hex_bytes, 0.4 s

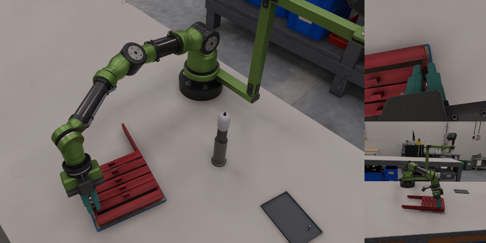R -241 847 489, 13 96 -25, -89 0 -46, 11. Camera 910, 0 73 68, 100 0 0

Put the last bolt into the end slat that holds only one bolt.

8E37096F77F3796884E32
